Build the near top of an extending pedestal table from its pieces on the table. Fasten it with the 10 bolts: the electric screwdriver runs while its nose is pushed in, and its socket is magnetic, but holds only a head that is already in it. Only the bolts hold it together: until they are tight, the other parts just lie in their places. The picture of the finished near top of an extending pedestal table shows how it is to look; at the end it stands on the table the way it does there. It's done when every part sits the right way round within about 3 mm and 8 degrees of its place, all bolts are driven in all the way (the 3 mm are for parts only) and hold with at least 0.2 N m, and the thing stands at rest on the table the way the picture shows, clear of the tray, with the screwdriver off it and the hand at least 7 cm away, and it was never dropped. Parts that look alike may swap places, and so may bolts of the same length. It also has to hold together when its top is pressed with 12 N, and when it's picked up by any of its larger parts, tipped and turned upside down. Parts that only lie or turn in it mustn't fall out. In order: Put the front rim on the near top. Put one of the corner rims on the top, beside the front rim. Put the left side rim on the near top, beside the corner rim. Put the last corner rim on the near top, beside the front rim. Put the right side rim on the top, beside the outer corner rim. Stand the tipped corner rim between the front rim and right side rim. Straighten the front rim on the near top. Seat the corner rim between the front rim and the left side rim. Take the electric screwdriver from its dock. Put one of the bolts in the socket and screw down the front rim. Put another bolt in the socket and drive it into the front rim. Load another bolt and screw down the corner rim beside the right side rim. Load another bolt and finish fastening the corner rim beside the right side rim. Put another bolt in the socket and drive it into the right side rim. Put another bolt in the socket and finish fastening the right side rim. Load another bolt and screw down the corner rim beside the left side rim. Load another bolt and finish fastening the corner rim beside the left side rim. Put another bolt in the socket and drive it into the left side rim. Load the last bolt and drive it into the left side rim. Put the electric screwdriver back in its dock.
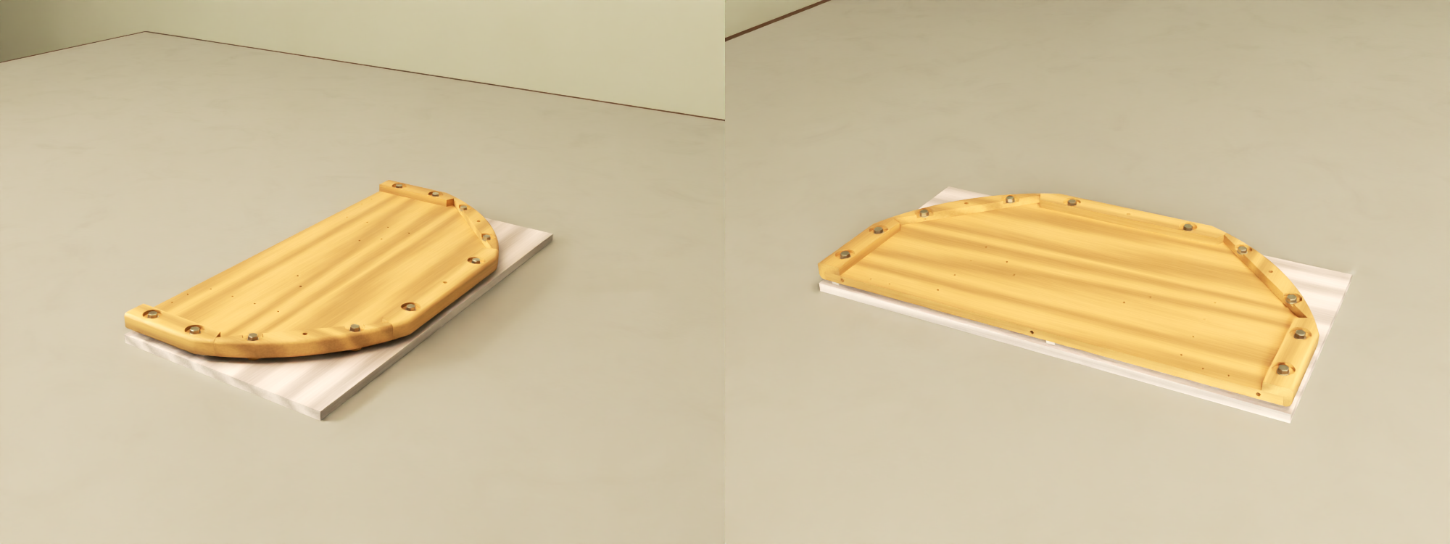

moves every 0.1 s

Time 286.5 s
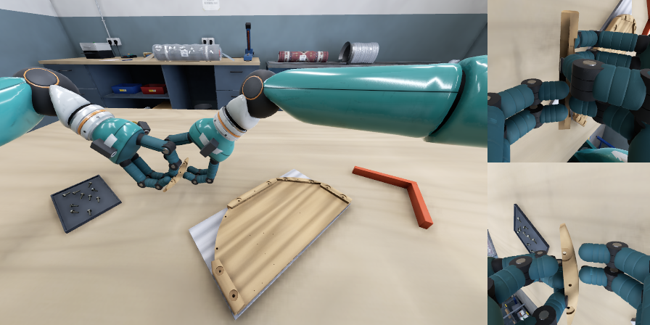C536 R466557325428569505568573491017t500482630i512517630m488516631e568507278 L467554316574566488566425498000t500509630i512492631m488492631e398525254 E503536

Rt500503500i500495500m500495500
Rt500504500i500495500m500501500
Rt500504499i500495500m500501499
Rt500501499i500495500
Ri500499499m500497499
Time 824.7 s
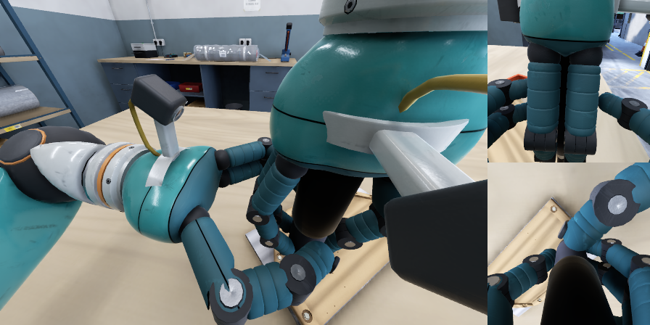C536 R510537267500600501402500522019t500482645i512519646m488517646e584467264 L510527266598504479479500402051t500535633i512467634m488466634e422551215 E512536

Rt500512496 L509501499499500497500t500499498i500504497m500504497
Rm500491497 L505501500500500498500t500501499i500503499m500504498
Lt500501499m500504499
Lt500498499i500502500
Lt500497500i500504500m500504500
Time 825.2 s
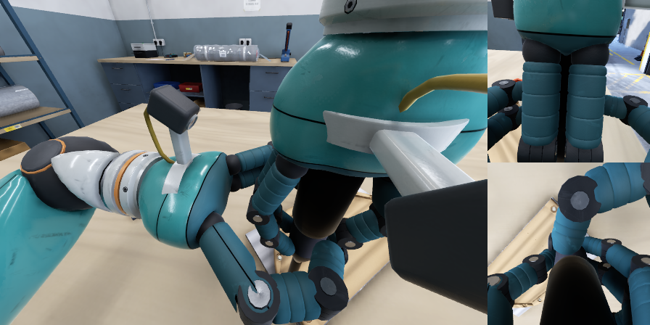C536 R510537267500600501402500522019t500481645i512519646m488517646e584467264 L512527265598500478478500402043t500532629i512471631m488472630e424551215 E512536

Lt500497500i500505500m500505500
Lt500493500i500505500m500505500
Lt500494500i500505500m500505500
Li500500499m500499500
Lt500497500i500499500m500499500
Lt500497500
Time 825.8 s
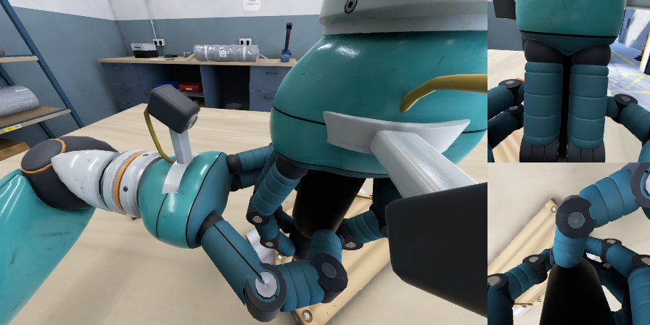C536 R510537267500600501402500522019t500481645i512519646m488517646e584467264 L512527265598501478478500402033t500525630i512475631m488475631e424551215 E512536

Lt500497500
Lt500501500i500501500m500501500
Lt500498498i500504498m500504498
Lt500495496i500507497m500507497
Lt500492496i500508497m500508497
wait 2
Lt500493497i500507498
Lt500492497
Rt500513495
Lm500507498
R500502500 L499500501
R500503500 L499501500
R501504500 L499502500
R501504500 L500502500
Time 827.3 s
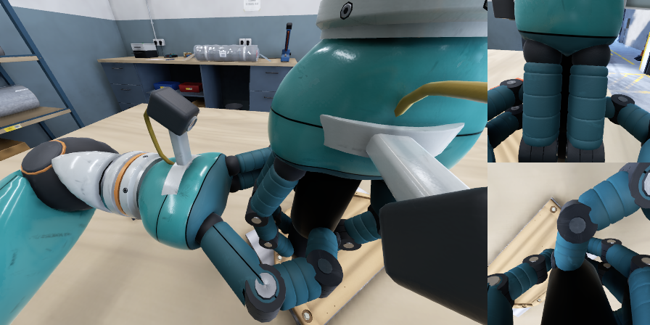C536 R510537267500600501402500522019t500482645i512519646m488517646e584468264 L512527265598500478478500402028t500522629i512477630m488477630e424551214 E512536

R501504500 L500502500e503500497
hold
L500501500
L500502500
Ri500487495
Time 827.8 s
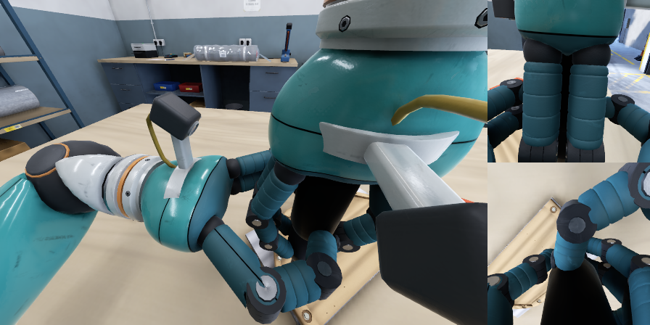C536 R510538267500600501402500522019t500482645i512519646m488517646e584468264 L512528265598500478478500402028t500522629i512477630m488477630e425551214 E512536

Rm500492497
R501502501 L500502500
hold
Lt500493497
R500502500
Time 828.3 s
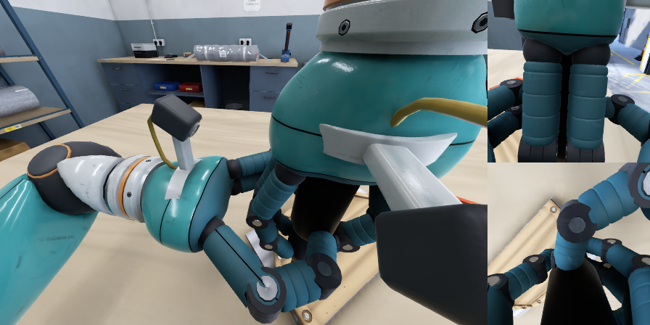C536 R510538267500600501402500522019t500482645i512519646m488517646e584468264 L512528265598500478478500402028t500522629i512477630m488477630e425551214 E512536

hold
hold
R501502500
R501503500
L499502500
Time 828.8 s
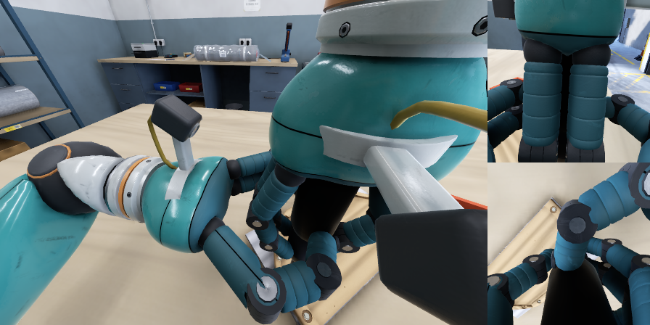C536 R510538267500600501402500522019t500482645i512519646m488517646e584468264 L512528265598501478478500402028t500522629i512477630m488477630e425551214 E512536

hold
hold
R500503500
hold
hold
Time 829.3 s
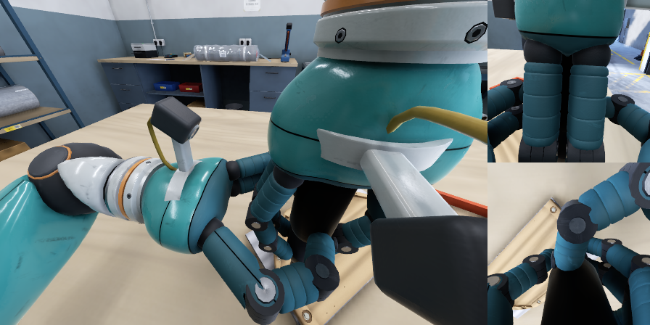C536 R510538267500600501402500522019t500482645i512519646m488517646e584469264 L512529265598501478478500402028t500522629i512477630m488477630e425551214 E512536

L500501501
hold
R500503500 L500501501i500507497
hold
hold
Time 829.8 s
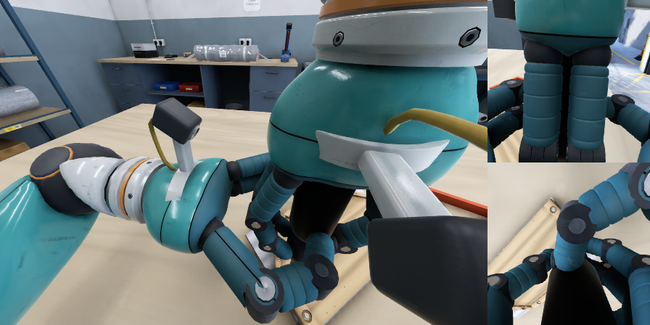C536 R510539267500600501402500522019t500482645i512519646m488517646e584469264 L512529265598501478478500402028t500522629i512477630m488477630e425551214 E512536

R500503500 L500501500
hold
L500501500
L500501500
hold
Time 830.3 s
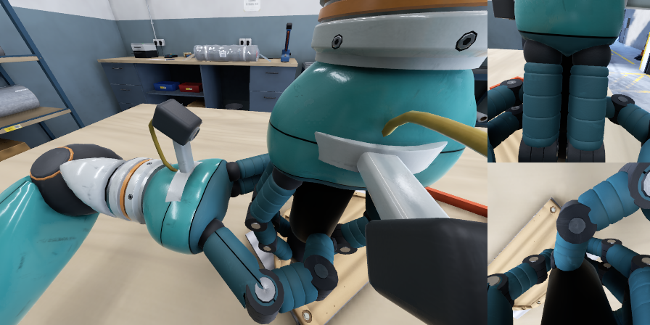C536 R510539267500600501402500522020t500482645i512519646m488518646e584469264 L512529265598501478478500402028t500523629i512477630m488478630e425551214 E512536

Ri500487496 Lm500506498
Lt500492496
hold
hold
hold
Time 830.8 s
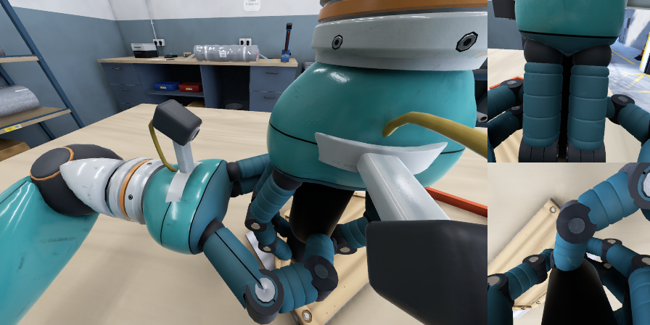C536 R510539267500600501402500522020t500482645i512519646m488517646e584469264 L512529265598501478478500402028t500523629i512477630m488478630e425551214 E512536

hold
hold
hold
hold
hold
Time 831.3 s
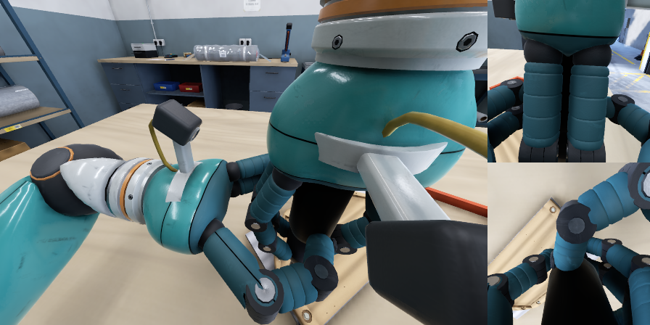C536 R510539267500600501402500522020t500482645i512519646m488517646e584469264 L512529265598501478478500402028t500523629i512477630m488478630e425551214 E512536

hold
hold
hold
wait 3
Rt500516494i500485495m500490497 Lt500491496i500508497m500507497
Rt500525488i500478491m500482493 L500500500t500485492i500513495m500512495
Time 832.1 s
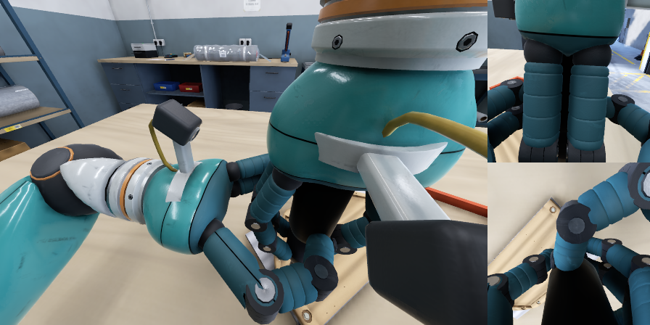C536 R510539267500600501402500522020t500482645i512519646m488517646e584469264 L512529265598501478478500402028t500522629i512477630m488478630e425551214 E512536

R500501500t500529484i500474489m500479491 L500499500t500486493i500512495
R500500500t500530484m500479491 L500498501t500495498i500505499m500505499
R500500500 L499498501t500501500i500499500m500499500
R502500499500500502500 L495498502500500501500t500502500i500498500m500498500
R505501499501500504500 L491498502500500503500t500499500i500500499m500500499
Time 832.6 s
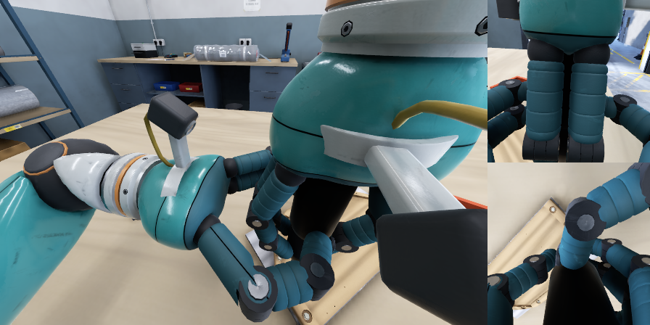C536 R510538267499600501402499522018t500483644i512519646m488517646e584468264 L511528266598502478478500402032t500525629i512476630m488476630e424551214 E512536

R510502498501500507500 L482498504501500507500t500500499i500500499m500499500
R512502497502500511500 L475498506502500510500t500505500i500495500m500495500
R515503496503500512500 L474498506503500509500t500512505i500485510m500486509
R518504496503500514500 L473499506502500508500t500517511i500489509
R518505496502500514500 L482498504501500506500t500512509i500490508m500490508
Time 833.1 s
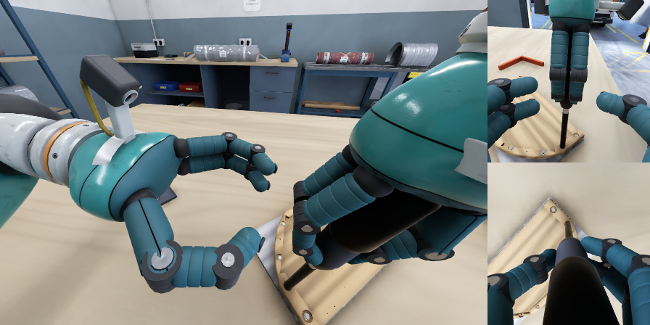C536 R516539265481598506404480521018t500483644i512519646m488517646e601471253 L499528269596517479479500402052t500534634i512464637m488465637e413549220 E512536

R517505497502501514500i500474488 L491499501501500504500t500506505e495499504
R515506497502501512500 L496500501i500499501
R512505496502500510500
R508503497502500508500
R506502499501500505500e510497485 L500500500
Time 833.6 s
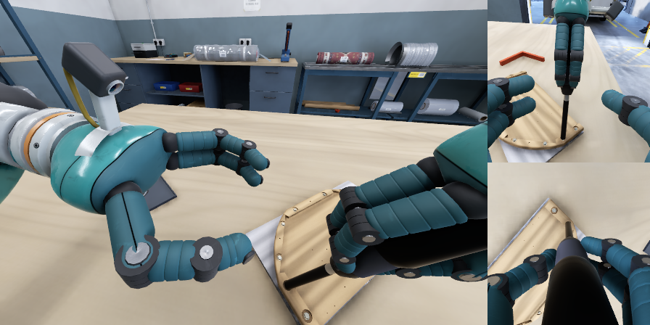C536 R523540264461592510411460520018t500483644i512519646m488517646e616474236 L496527269596521479479500402062t500540639i512461640m488461640e412548221 E512536

R503499500
R501496500500500501500
R501496500
hold
hold
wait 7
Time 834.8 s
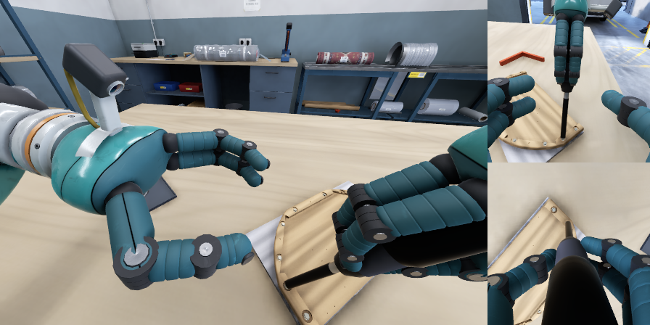C536 R524539264459590510412457520018t500483644i512519646m488517646e617472233 L496527269596521479479500402062t500540639i512461640m488461640e412549221 E512536

hold
hold
hold
hold
hold
hold
hold
hold
hold
hold
Rm500480492
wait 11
R500497500 L498501501501500501500t500499500i500501500m500501500
R500490500 L494502504506501503500t500496500i500504500m500504500
R502484506501497499500 L488505508512503505500t500490498i500508499m500508499
R504484518504491499500 L480510512519506508500t500481495i500515497m500515497
R508486530506484499500 L475514516525508510500t500482494i500514497m500514497
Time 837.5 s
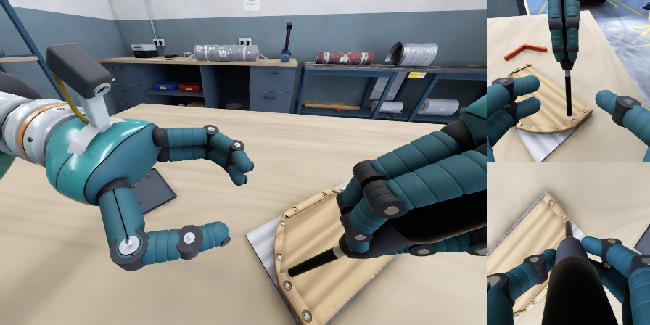C536 R525534267459591510410458513018t500483644i512519646m488517646e617469234 L491530272593532479473516405046t500531637i512468639m488468639e407546226 E512536

R512488541509478499500 L473516518527510512500t500481492i500515495m500515495
R515488548511475499500 L473516519527512513500t500493496i500507497m500507497
R518488550511474498500 L473515518526514512500t500495496i500506496m500506496
R519488550511474498500t500529484 L473515517525515512500i500505493m500505493e483485519
R519489548512474499500 L474515518524516513500t500503499i500500495m500500495
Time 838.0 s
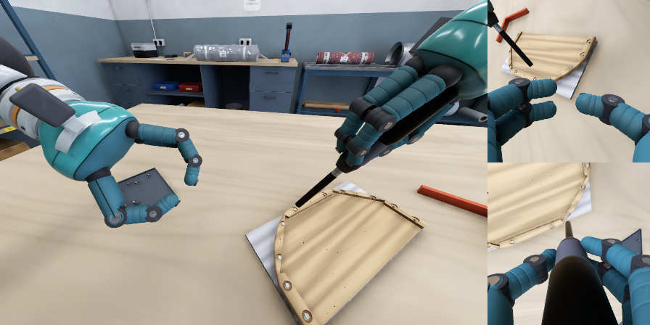C536 R534528292457590507414462465018t500483644i512519646m488517646e614467239 L476540283577561482446550432015t500514629i512483633m488482633e395539237 E512536

R519490546512474499500 L474515518523518513500i500500497m500500497
R519491545512474499500 L474515518521520514500t500511501i500491501m500491501
R517492544511476499500e483502519 L475515518520520514500t500507501i500495501m500495501
R513492538510480499500 L475516518519522514500t500504500
R508492529508484499500 L474516518518523514500t500498500i500502500m500502500
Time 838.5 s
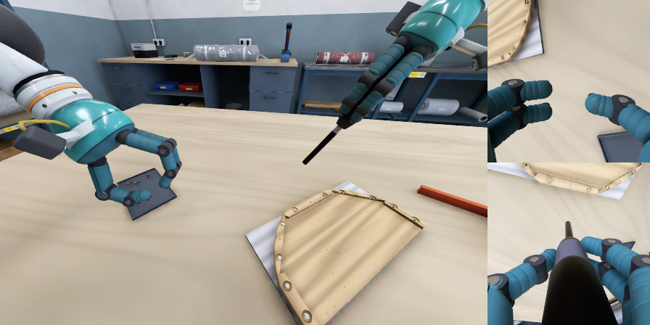C536 R543523315455589505438473427018t500483644i512519646m488517646e606469248 L462548292555582486418551475028t500523630i512478631m488478631e386529248 E512536

R505494519505490499500 L474515518516523514500e483475517
R502496511503495499500 L474515518514524514500t500495500i500505500m500505500
R501498505502498500500 L473516519513525515500t500496498i500502499m500502499
R500499501501499500500 L474516519512526515500t500491496i500506497m500505497
L475516518510526515500t500486492i500510494m500510494
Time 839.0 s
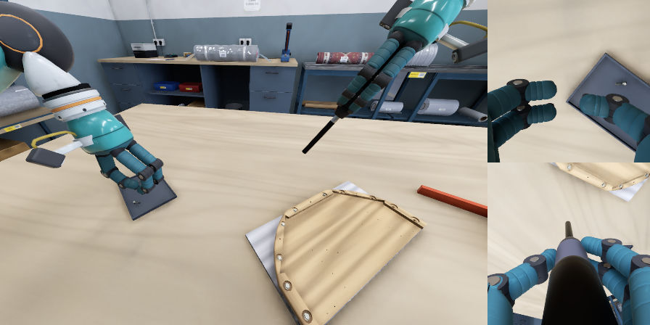C536 R545522322455589505449479417018t500483644i512519646m488517646e603470251 L446558304522597493409523535018t500517628i512482630m488482630e380517257 E512536

L477516515507523514500t500487493i500510495m500510495
L482519511504517511500t500488493i500511495m500511495
L489519508503511507500t500492497i500509497m500509497
L495515504502505504500t500495500i500506499m500506499
L498509501t500511508i500494506m500494506
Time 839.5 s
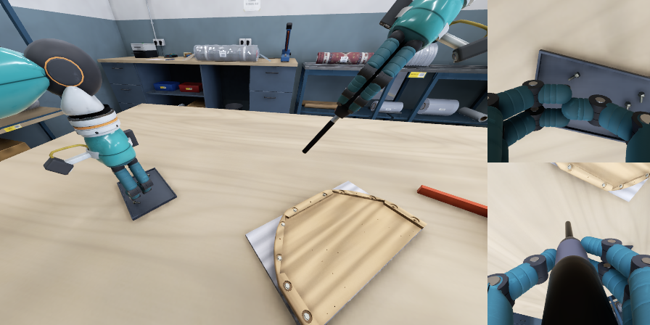C536 R544521322455589505449479417018t500483644i512519646m488517646e603470251 L437567310503600498420504560000t500503622i512495625m488495624e381514260 E512536

L499504500500500500500
Li500493505m500493505
hold
hold
hold
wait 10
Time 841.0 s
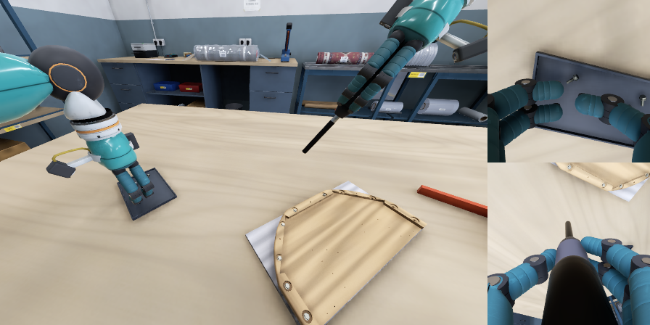C536 R544521322455589505449479417018t500483644i512519646m488517646e603470251 L436569310503600498420504560010t500514629i512487631m488487631e381514260 E512536

L500503500
L500508500
L500511500
L500512500500499500500
L501510500
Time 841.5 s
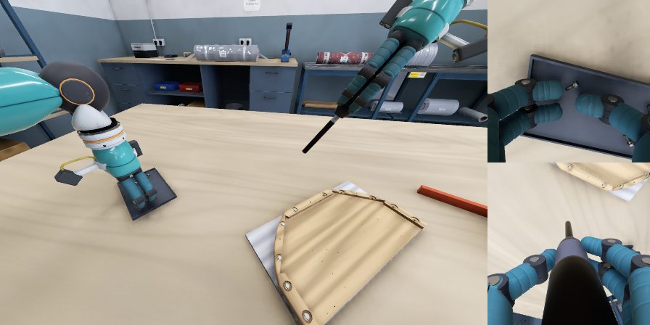C536 R544521322455589505449479417018t500483644i512519646m488517646e603470251 L437573310503600497420504560010t500514629i512487631m488487631e381515259 E512536

L501508499
L500505499
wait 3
Lt500500501
hold
Li500499500
hold
hold
Lt500501502
hold
hold
L499500500
L499501500
hold
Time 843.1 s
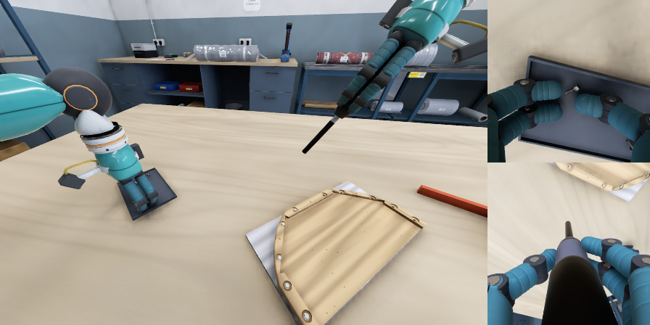C536 R544521322455589505449479417018t500483644i512519646m488517646e603470251 L437575310503600498420504560009t500513630i512487631m488487631e382516259 E512536

hold
Lt500497501i500504500m500504500
Lt500496500i500505500m500505500
Lt500496500i500505500m500505500
Lt500496500i500505500m500505500
L499501499t500497500i500505500m500505500
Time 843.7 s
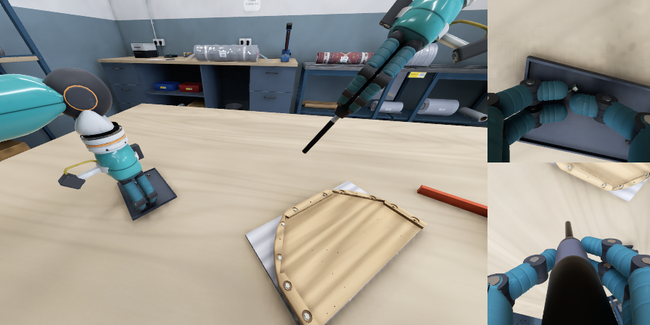C536 R544521322455589505449479417018t500483644i512519646m488517646e603470251 L436575310503600498420504560001t500509629i512491631m488492631e382516259 E512536

Lt500497500
Lt500500499i500501499m500501499
L500501500t500497498i500503498m500503498
Lt500494496i500505497m500505497
Li500506497m500506497
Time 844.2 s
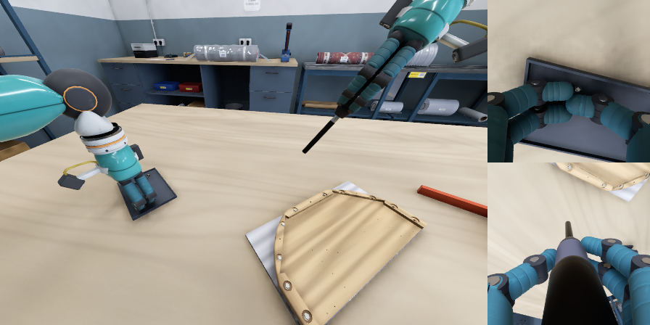C536 R544521322455589505449479417018t500483644i512519646m488517646e603470251 L436575310503600498420504560000t500506628i512496629m488496629e381516259 E512536

Lt500496498i500503499m500503499
Lt500499500i500501500m500501500
hold
hold
hold
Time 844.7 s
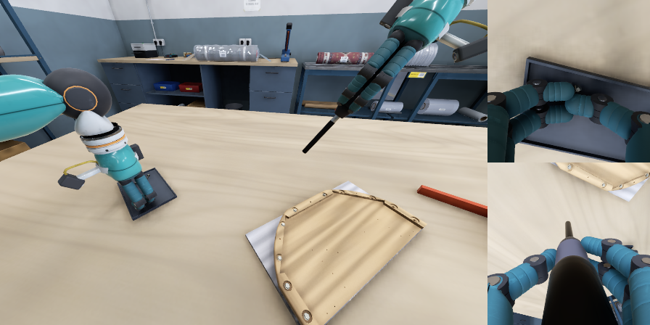C536 R544521322455589505449479417018t500483644i512519646m488517646e603470251 L436575310503600498420504560000t500506628i512496629m488497630e381516259 E512536

hold
hold
hold
hold
hold
Rt500530483
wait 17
R500500500 L500500500
R498503501 L500494501
R496506502 L500487501
R495506502499500500500 L504479502500496498500
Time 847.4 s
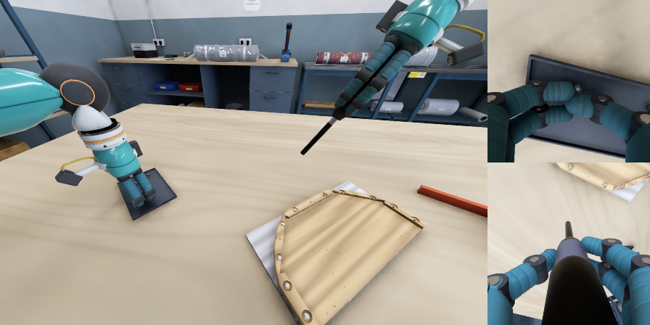C536 R544523323455589505449479417018t500483644i512519646m488517646e602471252 L436572310503600498420504560000t500506629i512496630m488497630e381515259 E512536

R496505501 L511475502499490496500
L520482503496480493500
R499501500 L529492505494470489500
L534498506492466487500
R500499500 L534499506490466488500
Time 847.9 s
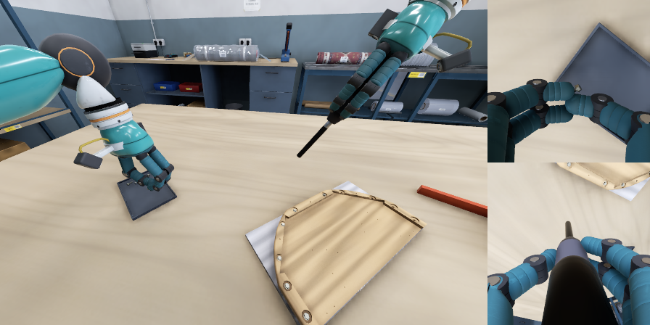C536 R542525323455589505449478417018t500483644i512519646m488517646e601472253 L449564312521598494404522520000t500506629i512496630m488497630e387519261 E512536

L533499506488466488500
L532498507486466488500
L533497506484467488500
L534495506483468489500
L534496507481469489500
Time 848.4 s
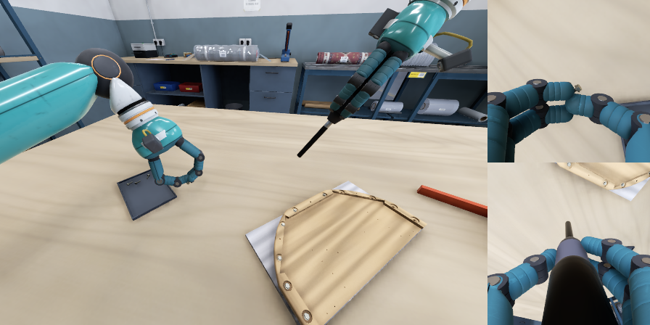C536 R542524323455589505449478417018t500483644i512519646m488517646e601471253 L468563315547588489420537452000t500506629i512496630m488497630e400528261 E512536

Rm500481492 L534496508480470489500
Rm500481493 L533497507478471490500e530513499
L534497505476473490500
L534498505475474490500
L534498506473475491500
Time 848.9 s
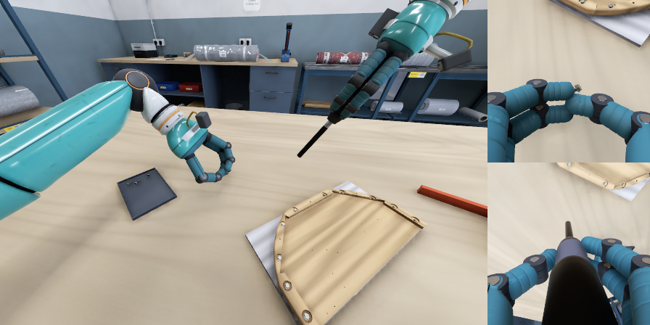C536 R542524323455589505449478417018t500483644i512519646m488517646e601471253 L486561318567573486460519410000t500506629i512496630m488497630e416534261 E512536

L534497505471476491500
L534496506471478491500
L534498505470480491500
L534500505469481491500
L535500506468483492500
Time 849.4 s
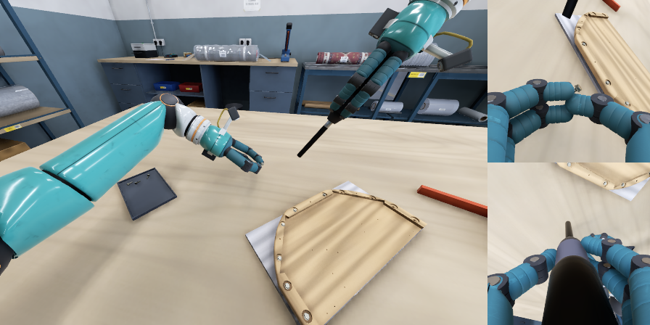C536 R542524323455589505449478417018t500483644i512519646m488517646e601471253 L506559321585551483500467406000t500506629i512496630m488497630e432536261 E512536

L536499506468485492500
L535500504474489493500
L531502500482493496500
L522503498491496498500
L513503498
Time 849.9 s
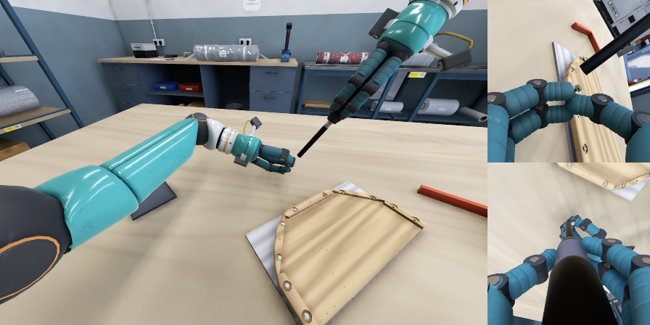C536 R542524323455589505449478417018t500483644i512519646m488517646e601471253 L525559322593531482512426434000t500506629i512496630m488497630e445533263 E512536

L505503499
hold
L500500500
hold
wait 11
R500500499
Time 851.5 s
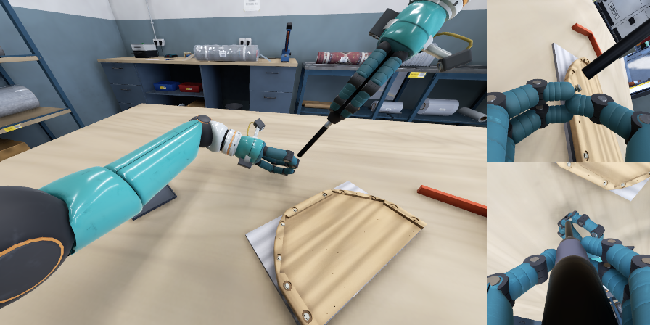C536 R542524323455589505449478417018t500483644i512519646m488517646e601472253 L527560322593531482512426433000t500506629i512496630m488497630e446533263 E512536

R500501497
R500501496
R500501496
R500502498
R499502500m500480492
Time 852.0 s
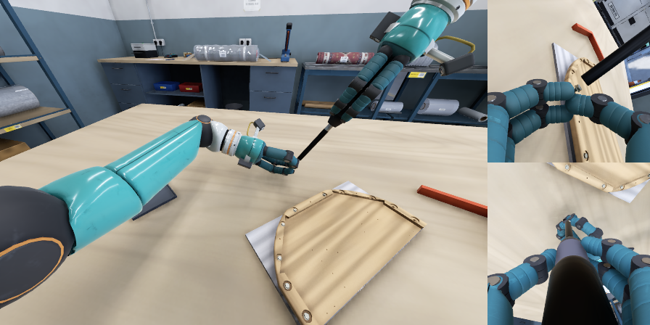C536 R542526322455589505449478417018t500483644i512519646m488517646e602472252 L527560322593531482512426433000t500506629i512496630m488497630e446533263 E512536

R498502500
hold
R499500500498504500500
R500500501494511501500
R500501501490519502500e500496500
